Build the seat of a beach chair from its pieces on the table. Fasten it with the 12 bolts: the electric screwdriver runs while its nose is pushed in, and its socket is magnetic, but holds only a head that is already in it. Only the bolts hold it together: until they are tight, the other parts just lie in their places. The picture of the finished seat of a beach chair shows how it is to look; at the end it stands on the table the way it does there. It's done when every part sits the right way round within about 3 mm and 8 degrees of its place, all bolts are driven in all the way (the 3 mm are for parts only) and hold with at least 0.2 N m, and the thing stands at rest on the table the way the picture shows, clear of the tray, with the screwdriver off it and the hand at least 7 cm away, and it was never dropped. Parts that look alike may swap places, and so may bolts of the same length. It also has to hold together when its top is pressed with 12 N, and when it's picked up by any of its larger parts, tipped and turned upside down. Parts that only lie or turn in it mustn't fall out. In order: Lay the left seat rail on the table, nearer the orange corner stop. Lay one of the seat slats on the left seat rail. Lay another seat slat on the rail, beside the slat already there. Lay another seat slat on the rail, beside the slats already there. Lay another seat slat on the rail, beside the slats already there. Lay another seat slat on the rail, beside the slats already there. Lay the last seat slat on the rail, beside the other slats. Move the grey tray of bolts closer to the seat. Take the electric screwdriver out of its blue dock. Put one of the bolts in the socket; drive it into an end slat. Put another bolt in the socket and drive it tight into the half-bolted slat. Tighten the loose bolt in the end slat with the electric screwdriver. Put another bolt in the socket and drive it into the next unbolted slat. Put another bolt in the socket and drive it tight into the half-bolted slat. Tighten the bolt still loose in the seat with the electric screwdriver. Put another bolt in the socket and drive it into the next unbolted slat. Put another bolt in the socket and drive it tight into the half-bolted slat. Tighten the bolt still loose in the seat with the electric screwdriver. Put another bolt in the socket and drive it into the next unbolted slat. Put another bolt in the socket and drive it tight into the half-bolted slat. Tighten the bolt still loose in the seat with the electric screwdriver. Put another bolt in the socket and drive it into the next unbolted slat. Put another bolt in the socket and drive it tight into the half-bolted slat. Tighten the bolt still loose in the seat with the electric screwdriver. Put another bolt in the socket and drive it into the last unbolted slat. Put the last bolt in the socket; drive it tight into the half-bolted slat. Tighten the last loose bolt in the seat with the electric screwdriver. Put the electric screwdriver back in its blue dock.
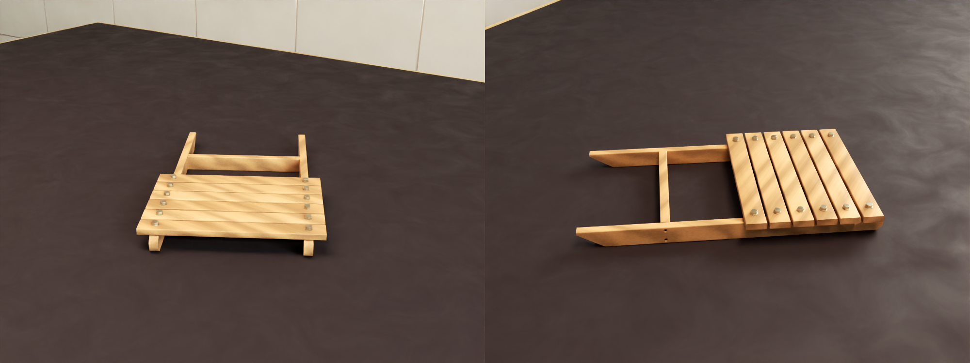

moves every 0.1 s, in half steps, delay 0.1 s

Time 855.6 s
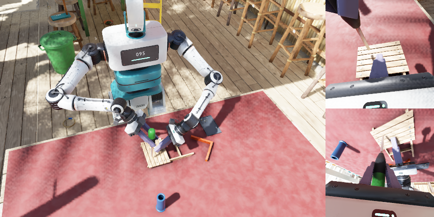C546 R492750440561576480531500595035e376701464 L493785449432569477469501595000e574723529

R485504577e479500512
R498506567
R506506556
R510506543
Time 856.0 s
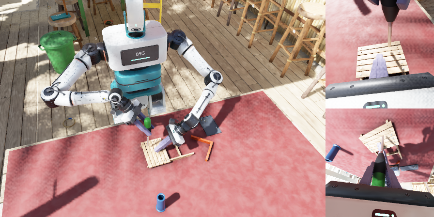C546 R488750457561576480531500595035e370701467 L493785449432569477469501595000e574723529

R510504526
R508502514
hold
R500500500
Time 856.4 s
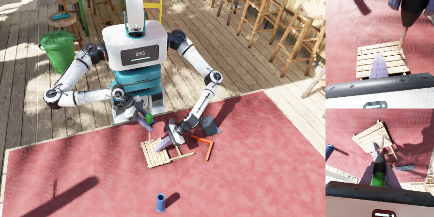C546 R489751463561577480530500595035e373703466 L493785449432569477469501595000e574723529

hold
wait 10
R500504500
R500510500
R499510498
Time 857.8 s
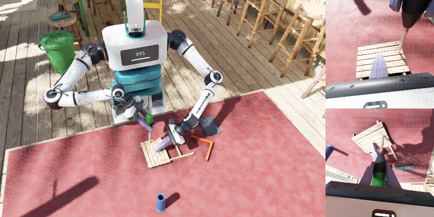C546 R489752464561577481530500595035e373703466 L493785449432569477469501595000e574723529

R499508498
R499506498
R502504499
R502506499
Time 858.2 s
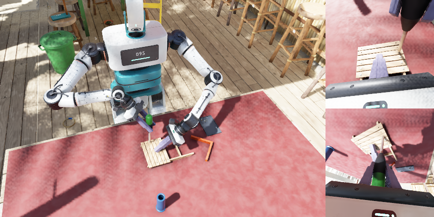C546 R489754464561577481530500595035e373705466 L493785449432569477469501595000e574723529

R500508500
R499510498
R499510498
hold
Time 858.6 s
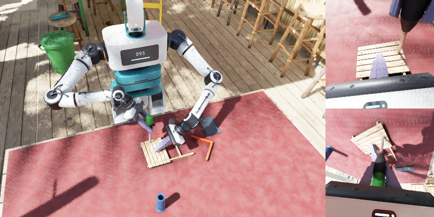C546 R489754464561576480530500595035e373705466 L493785449432569477469501595000e574723529

R499510498
hold
hold
hold
